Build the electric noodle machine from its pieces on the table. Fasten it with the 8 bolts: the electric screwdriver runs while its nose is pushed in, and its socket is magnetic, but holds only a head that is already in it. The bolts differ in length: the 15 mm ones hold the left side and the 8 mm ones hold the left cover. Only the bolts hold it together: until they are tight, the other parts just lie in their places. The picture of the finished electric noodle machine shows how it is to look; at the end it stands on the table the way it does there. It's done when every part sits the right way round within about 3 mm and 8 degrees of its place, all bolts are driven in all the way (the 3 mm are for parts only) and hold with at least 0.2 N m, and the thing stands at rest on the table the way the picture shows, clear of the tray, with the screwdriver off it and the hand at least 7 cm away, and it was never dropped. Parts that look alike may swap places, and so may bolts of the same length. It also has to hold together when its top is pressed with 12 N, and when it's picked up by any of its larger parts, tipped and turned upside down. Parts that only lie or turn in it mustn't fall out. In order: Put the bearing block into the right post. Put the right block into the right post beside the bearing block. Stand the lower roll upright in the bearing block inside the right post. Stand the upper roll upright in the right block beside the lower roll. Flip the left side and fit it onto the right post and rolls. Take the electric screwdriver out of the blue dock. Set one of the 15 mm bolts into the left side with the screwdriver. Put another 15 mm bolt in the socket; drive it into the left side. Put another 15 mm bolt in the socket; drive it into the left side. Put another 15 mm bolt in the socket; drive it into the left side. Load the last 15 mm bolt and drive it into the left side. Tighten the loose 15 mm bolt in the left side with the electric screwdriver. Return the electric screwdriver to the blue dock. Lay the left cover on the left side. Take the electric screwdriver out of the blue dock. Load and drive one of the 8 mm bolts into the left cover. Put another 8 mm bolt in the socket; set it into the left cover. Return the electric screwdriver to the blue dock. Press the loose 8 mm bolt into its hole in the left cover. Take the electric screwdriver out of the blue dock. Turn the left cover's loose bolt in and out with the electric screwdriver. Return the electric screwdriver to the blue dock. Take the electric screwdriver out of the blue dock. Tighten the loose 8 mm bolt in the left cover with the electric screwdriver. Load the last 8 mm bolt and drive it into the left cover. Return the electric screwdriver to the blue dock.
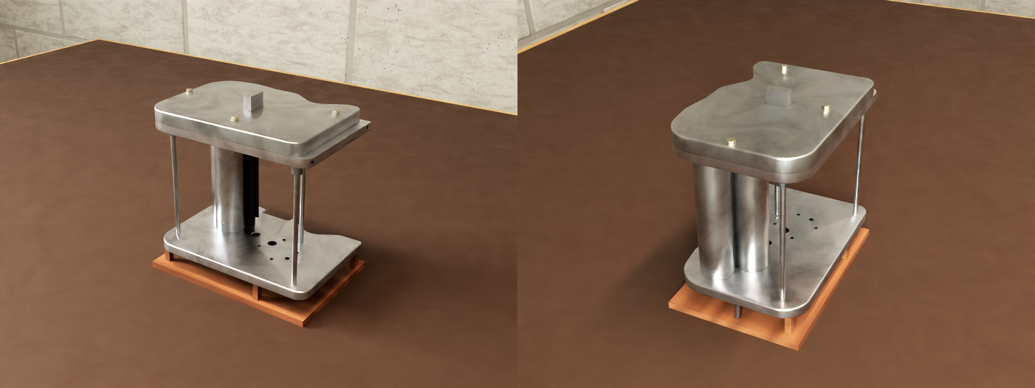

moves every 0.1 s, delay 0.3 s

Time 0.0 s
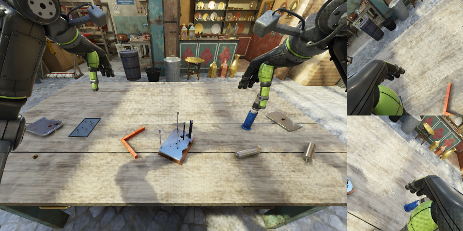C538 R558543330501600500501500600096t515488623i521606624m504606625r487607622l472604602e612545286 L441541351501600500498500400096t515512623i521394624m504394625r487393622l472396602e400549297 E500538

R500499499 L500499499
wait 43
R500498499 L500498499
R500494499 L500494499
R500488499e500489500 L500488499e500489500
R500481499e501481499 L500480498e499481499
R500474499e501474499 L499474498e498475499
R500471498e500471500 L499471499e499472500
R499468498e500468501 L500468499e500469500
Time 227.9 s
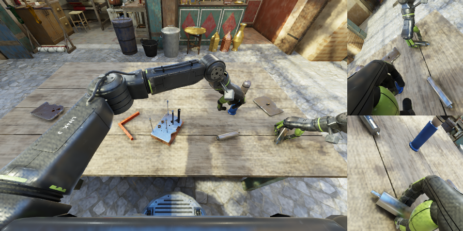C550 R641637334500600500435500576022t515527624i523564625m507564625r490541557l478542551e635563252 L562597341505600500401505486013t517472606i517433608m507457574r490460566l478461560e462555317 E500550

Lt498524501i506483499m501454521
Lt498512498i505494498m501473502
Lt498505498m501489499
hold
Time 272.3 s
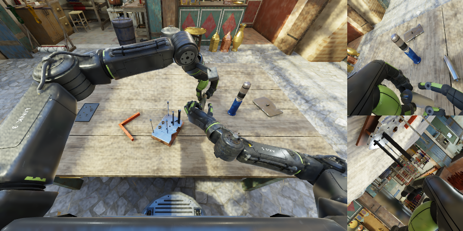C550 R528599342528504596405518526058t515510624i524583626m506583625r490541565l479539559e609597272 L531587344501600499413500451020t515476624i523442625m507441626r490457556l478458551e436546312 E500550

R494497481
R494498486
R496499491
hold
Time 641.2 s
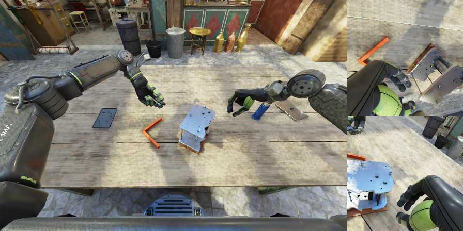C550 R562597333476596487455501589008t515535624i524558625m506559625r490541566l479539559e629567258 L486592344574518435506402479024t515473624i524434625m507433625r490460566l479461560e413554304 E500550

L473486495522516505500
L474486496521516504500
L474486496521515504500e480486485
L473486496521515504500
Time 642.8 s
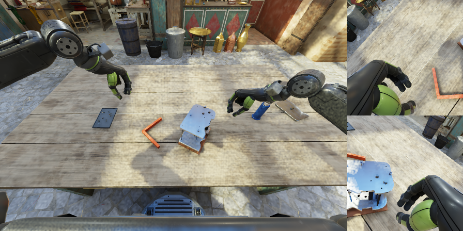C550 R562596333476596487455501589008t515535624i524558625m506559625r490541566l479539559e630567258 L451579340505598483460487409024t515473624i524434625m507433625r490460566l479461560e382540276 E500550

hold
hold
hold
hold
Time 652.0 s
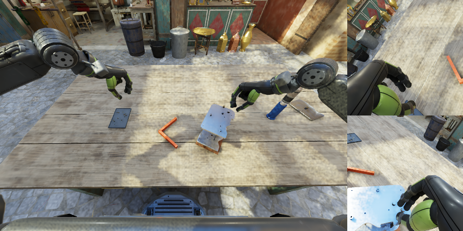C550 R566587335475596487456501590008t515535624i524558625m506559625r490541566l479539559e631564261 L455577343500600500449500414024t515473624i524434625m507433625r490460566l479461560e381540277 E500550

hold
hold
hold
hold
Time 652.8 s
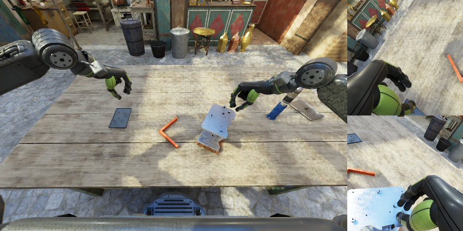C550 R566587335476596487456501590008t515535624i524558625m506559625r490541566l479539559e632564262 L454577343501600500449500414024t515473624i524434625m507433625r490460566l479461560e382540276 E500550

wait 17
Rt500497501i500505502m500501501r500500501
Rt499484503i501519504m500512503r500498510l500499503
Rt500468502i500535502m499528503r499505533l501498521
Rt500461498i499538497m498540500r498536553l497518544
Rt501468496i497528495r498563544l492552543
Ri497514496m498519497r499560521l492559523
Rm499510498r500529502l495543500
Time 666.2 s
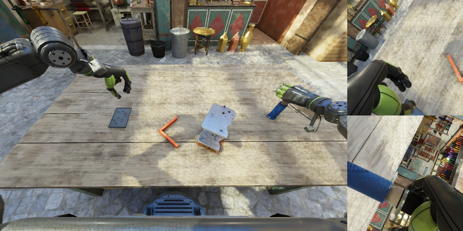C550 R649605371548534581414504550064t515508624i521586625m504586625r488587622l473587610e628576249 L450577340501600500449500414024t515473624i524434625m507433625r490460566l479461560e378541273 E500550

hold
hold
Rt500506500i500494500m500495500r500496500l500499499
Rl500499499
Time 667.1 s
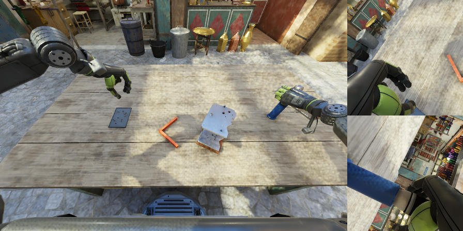C550 R649608371548534581414504550053t515513624i521581625m504581625r488583622l473583611e628578250 L450577340501600500449500414024t515473624i524434625m507433625r490460566l479461560e378541273 E500550

Rt500504500i500495500m500496500r500495500
Rt500504500i500496500m500496500r500494500
Rt500504500i500496500m500496500r500494500
Rt500504500i500496500m500496500r500494500
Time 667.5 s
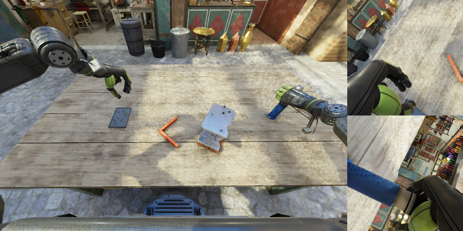C550 R649608371548534581414504550043t515518624i521574625m504576625r488577622l473584611e628578250 L450577340501600500449500414024t515473624i524434625m507433625r490460566l479461560e378541273 E500550

Rt500504500i500496500m500496500r500494500
Rt500504500i500496500m500496500r500494500
Rt500504500i500496500m500496500r500494500
Rt500504500i500496500m500496500r500494500
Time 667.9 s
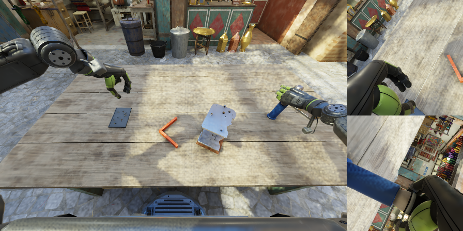C550 R649608371548534581414504550033t515522624i521569625m504571625r488569622l472590609e628578250 L450577340501600500449500414024t515473624i524434625m507433625r490460566l479461560e378541273 E500550

Rt500504500i500496500m500496500r500494500
Rt500504500i500496500m500496500r500494500
Rt500504500i500496500m500496500r500494499
Rt500504500i500495500m500496500r500494499
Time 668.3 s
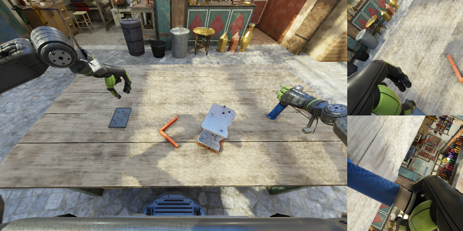C550 R649608371548534581414504550023t515527625i521564625m504566625r488562622l472590609e628578250 L450577340501600500449500414024t515473624i524434625m507433625r490460566l479461560e378541273 E500550

Rt500504500i500495500m500496500r500495500
Rt499504500i500495500m500496500
Rt499504500i500495500m500496500
Rt499500500i500495500m500496500
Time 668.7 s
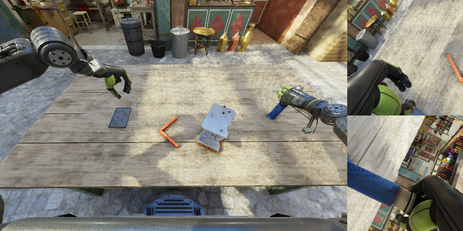C550 R649608371548534581414504550014t516532625i521559625m504561625r488554621l472590609e628578250 L450577340501600500449500414024t515473624i524434625m507433625r490460566l479461560e378541273 E500550

Rt500499500i500496500m500496501
Ri500499500m500496501
Rm500495500
Rt501514496i500492497m500498498r500496500
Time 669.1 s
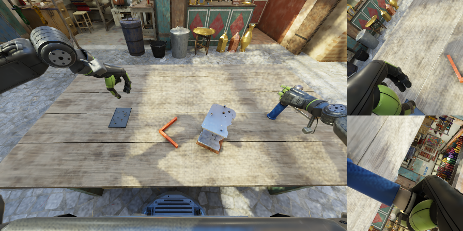C550 R649608371548534581414504550005t515535625i521554626m504556625r488551622l472590609e628578250 L450577340501600500449500414024t515473624i524434625m507433625r490460566l479461560e378541273 E500550

Rt503526490i499485494m500496497l500499500
Rt504534483i498480490m500494495
Rt504528486i498481491l500498501
Rt504524489i498481491l500498501
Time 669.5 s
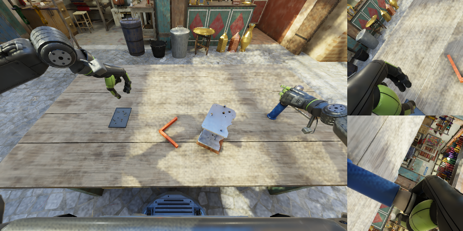C550 R649608371548534581414504550002t515535624i521552626m504551625r488551622l472590609e628578250 L450577340501600499449500414024t515473624i524434625m507433625r490460566l479461560e378541273 E500550

Rm501498499
Rt504523489l501500500
hold
hold
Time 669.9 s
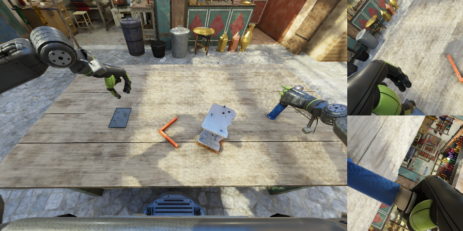C550 R649608371548534581414504550000t515543621i521550625m504548622r488547622l472588609e627578250 L450577340500600499449500414024t515473624i524434625m507433625r490460566l479461560e378541272 E500550

hold
R498497498i498481490
R498495498
R499492498
R499487498
R499482498
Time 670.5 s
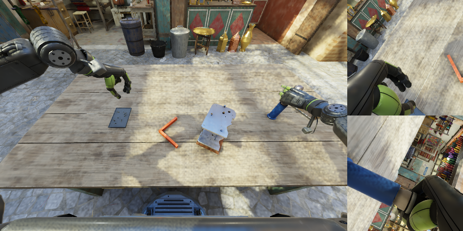C550 R649608371548534581414504550000t515543622i521550625m505549622r488547622l473588610e627578250 L450577340501600499449500414024t515473624i524434625m507433625r490460566l479461560e378541272 E500550

R499479498i498481491
R500475499m500497499
R499473499e504483500
R498467499m500497498
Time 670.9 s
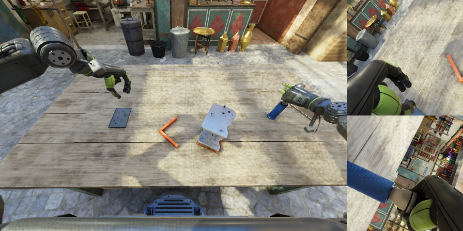C550 R649604371548534581414504550000t515543621i521550624m505549622r488547622l473588610e628575249 L450577340501600500449500414024t515473624i524434625m507433625r490460566l479461560e378541272 E500550

R497463499
R498461499t504522489i499479489
R499460499
R500463498t504522490
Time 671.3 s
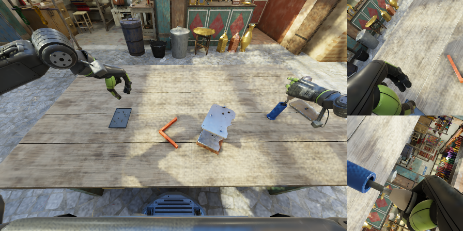C550 R653593374549533581414504551000t515543621i520550625m505549623r488547622l473588610e634569251 L454577343500600500449500414024t515473624i524434625m507433625r490460566l479461560e382540276 E500550

R500468497i499480490
R500475498
R499482499
R499489499
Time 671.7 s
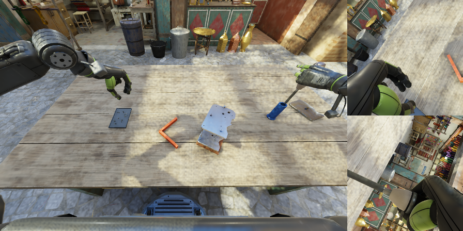C550 R653578374549534581414504550000t515543621i520550625m505548622r488547622l473588610e635563251 L454577343500600499449500414024t515473624i524434625m507433625r490460566l479461560e382540276 E500550

hold
hold
hold
hold
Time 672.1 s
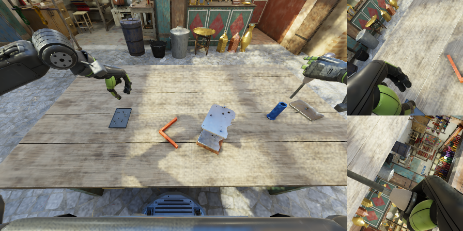C550 R653571374549534581414504550000t515542622i520550625m505548622r488547622l473588610e635561252 L454577343500600500449500414024t515473624i524434625m507433625r490460566l479461560e382540276 E500550

hold
hold
hold
Rt504522490
hold
Ri499479489
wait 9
Rt503522490
hold
hold
hold
hold
Ri498479489
Rt504521491
hold
hold
hold
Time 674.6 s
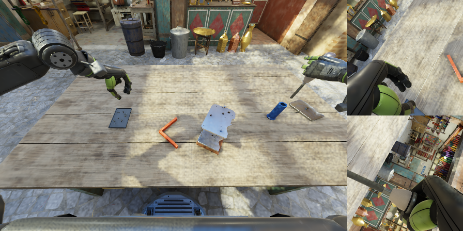C550 R653571374549534581414504550000t514542621i521549624m505548622r488547622l473588610e635561252 L454577343501600499449500414024t515473624i524434625m507433625r490460566l479461560e382540276 E500550

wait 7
Ri497479489
hold
hold
hold
hold
hold
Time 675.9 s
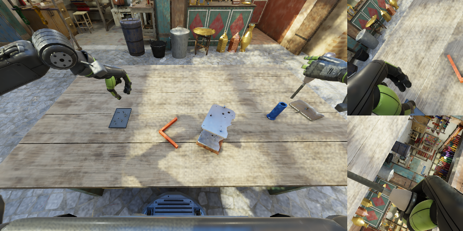C550 R653571374549534581414504550000t515542622i521549624m505548622r488547622l473588610e635561252 L454577343501600499449500414024t515473624i524434625m507433625r490460566l479461560e382540276 E500550

hold
hold
Ri497479488
hold
hold
Rt505522491
hold
hold
Rt505522490
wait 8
Ri497479489
hold
Rt505521491i497478488 Lt500501501i500498501m500501499
Lt500509502i499488503m499508494
Lt499523502i497475502m498521476
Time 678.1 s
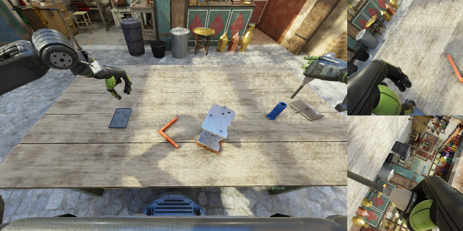C550 R653571374549534581414504550000t515542622i521549624m505548622r488547622l473588610e635561252 L454577343501600499449500414024t515473624i524434625m507433625r490460566l479461560e382540276 E500550

Lt500533499i494470499m499522461
Lt500530497i495473496m500513460
Li496485496m501502475
Li496494498m501500489
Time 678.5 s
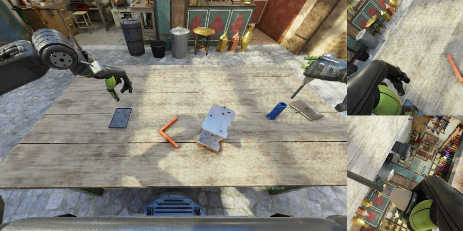C550 R653571374549534581414504550000t515542622i521549624m505548622r488547622l473588610e635561252 L454577343500600499449500414047t514494626i521410628m505454601r490460566l479461560e382540276 E500550

Lm500500496
Lm500500498
hold
hold
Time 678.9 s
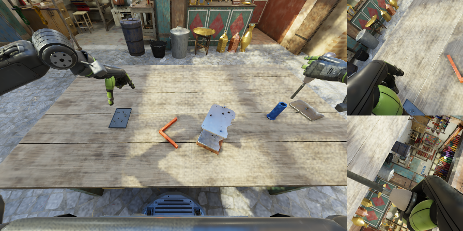C550 R653571374549534581414504550000t515542622i521549624m505548622r488547622l473588610e635561252 L454577343501600500449500414070t515511623i516396624m506457576r490460566l479461560e382540276 E500550

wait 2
L498500499t500494501i500511501
Ri497477487 L494503501t500489501i500516500
L490508504499500500500t500486501i500515497
L483514508498500501500t500488496i500514486
L478520512498500501500t500489491i501512484
L473525515498500502500t501487483i502510487
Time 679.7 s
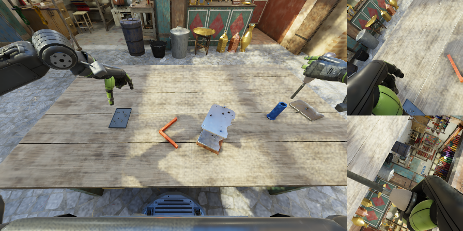C550 R653571374549534581414504550000t515542622i521549624m505548622r488547622l473588610e635561252 L453578344500600499449500414060t515506624i515406625m506457575r490460566l479461560e382541276 E500550

Rt506521491 L471528517497500502500i502510495
L470529516497500502500t501489491i501510499
L469530515497500502500t501490497i501512500
L468529516497500502500t501490499i500505500
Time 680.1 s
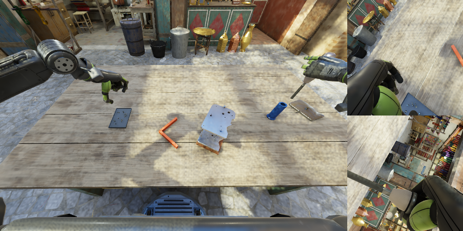C550 R653571374549534581414504550000t515542622i521548624m505548622r488547622l473588610e635561252 L443587350498600496449495414031t516487612i516424608m506457575r490460566l479461560e381545275 E500550

L467528517497500502500t501491499i501505500
L467529518497500502500i500504500
L467531518497499502500t500495500i500502500e507507511
L468531517497499502500t500500499i501506498m500500499l500500499
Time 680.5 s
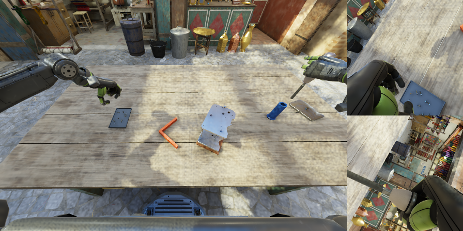C550 R653571374549534581414504550000t515542622i521548624m505548622r488547622l473588610e635561252 L432599356496599491449490415016t517476607i517435608m506457574r490460566l479461560e381549276 E500550

L469530516497500502500t500493496i502512494m500500497r500500497l500500497
L473526515498500502500t502486493i504517491m500500497l501500497
L478520513499500502500i502511494m500500497r500500497
L484513509499500501500t499503502i498490505m500500502r500500502l500500502
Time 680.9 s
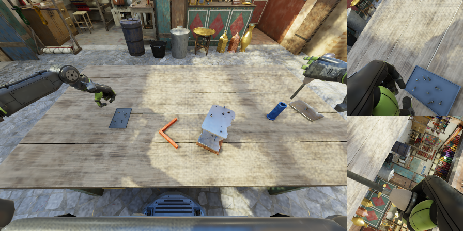C550 R653571374549534581414504550000t515542622i521548624m505548622r488547622l473588610e635561251 L418613364493599485450484415007t517470606i518438608m506457574r490460566l479461559e384553280 E500550

L490509504499500501500m500500502r500500502l500500502
L495503501t499506504m500500502r500500502
Lm500500502r500500502l500500501
Ll500500501
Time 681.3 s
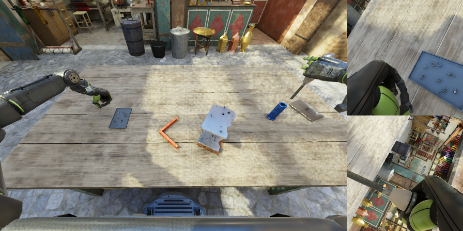C550 R653571374549534581414504550000t515542622i521548624m505548622r488547622l473588610e636561251 L408623369491598482450479416000t518463603i519445605m506457572r490460564l479461558e389558286 E500550

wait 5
Ri497476487
Rt506520492i497476486
hold
Rt506521491
